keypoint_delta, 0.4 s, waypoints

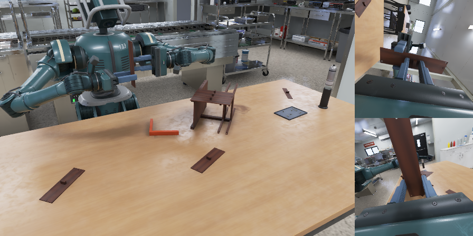R -175 324 1002, 89 -2 46, 46 0 -89, 40. L -158 282 1012, -89 0 -46, 0 -100 0, 26. Base. Camera 621, 0 45 89, 100 0 0

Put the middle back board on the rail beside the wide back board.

R499499500505502491496502509 L500499501500527499501476499 B500500500
